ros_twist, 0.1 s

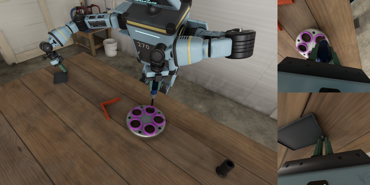R 431 -573 22, -24 23 -94, -70 -71 0, 9. L 378 194 185, 0 0 -100, -71 71 0, 33. Base. Camera 962 459 713, -63 -39 -67, -56 83 4

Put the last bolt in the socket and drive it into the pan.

right_twist: {linear: {x: -0.003, y: -0.004, z: -0.028}, angular: {x: 0.00, y: 0.00, z: 0.00}}
right_gripper: {position: 0.010}
left_twist: {linear: {x: 0.001, y: -0.005, z: -0.003}, angular: {x: 0.02, y: -0.02, z: 0.01}}
left_gripper: {position: 0.000}
cmd_vel: {linear: {x: 0.000, y: 0.000}, angular: {z: 0.00}}
